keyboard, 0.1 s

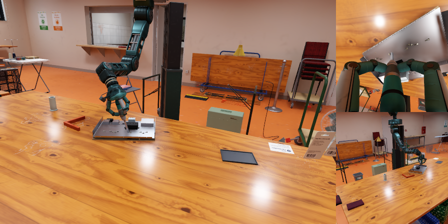R -212 381 994, 27 96 1, -51 14 85, 24, tips 0 -20 136, 19 11 136, -16 9 136. Base. Camera 494, 2 34 94, 100 -5 0

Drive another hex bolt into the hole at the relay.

> f1 x15
